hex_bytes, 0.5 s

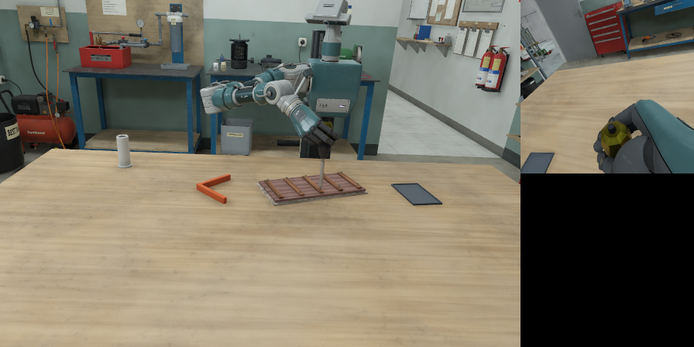R 230 341 1105, 79 61 3, 0 4 -100, 0, tips 14 39 122, 24 48 123, 6 50 123, -10 44 55, -22 42 51. Base. Camera 527, 2 38 92, 100 -4 0

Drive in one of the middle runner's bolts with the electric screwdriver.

800800800800800800FFF8008008007E87E07E58017FF7FF800800800800800800800800800
